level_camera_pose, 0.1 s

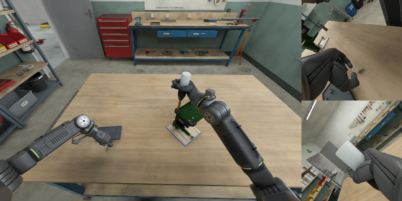R 101 304 425, -94 -2 34, 34 -4 94, 0, tips 15 42 99, 17 45 104, 4 36 100, -10 41 103, -24 57 92. L -247 647 305, 0 100 1, -98 0 22, 6, tips 15 -26 91, 15 -53 92, 6 -36 62, -8 -34 55, -18 -33 50. Base. Camera 670, 0 69 72, 100 0 0
R525576356406498534534496594000t500500500i500500500m500500500r500500500l500500500 L438662326500600501402500522006t500500500i500500500m500500500r500500500l500500500 B500500500

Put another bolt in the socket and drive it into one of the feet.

R525577356406498534534497594000t507525483i499472483m500500499r500499500 L438662326500600501402500522007i501500500m500500499
